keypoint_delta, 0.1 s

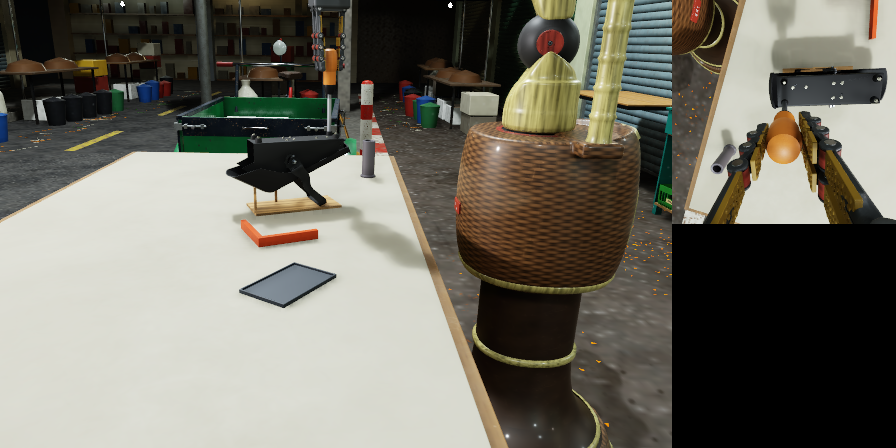R -15 49 1409, 2 100 0, -92 1 -38, 36. Base. Camera 400, 0 31 95, 100 -1 0

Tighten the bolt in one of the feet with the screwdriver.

R501503500486500493515500505 B500500500
